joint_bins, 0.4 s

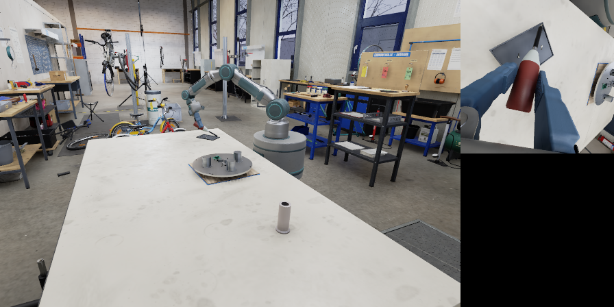R joints 50 52 70 9 89 -47, 416 -403 87, -22 49 -84, 15 87 47, 37. Torso joints 87. Base. Camera 941 1381 530, -37 -87 -33, -92 39 1

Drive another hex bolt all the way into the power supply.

128 127 132 128 125 127 78 128 128 128 128
